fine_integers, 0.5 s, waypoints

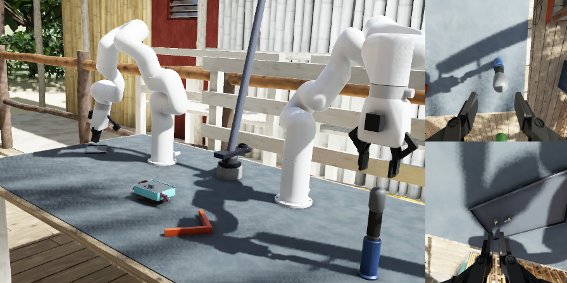R 125 -735 53, 12 -23 -97, 88 48 0, 9. L 350 696 269, 0 -1 -100, 9 100 -1, 60. Camera 1287 1016 518, -74 -64 -22, -66 75 4
12512,-73495,5321,14831,25078,-1977,899,34972,69598,26866,-1478,-31359,107,6030

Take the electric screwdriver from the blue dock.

12499,-73500,5344,14822,25060,-1977,949,35052,70591,25274,-3,-31425,-51,6030
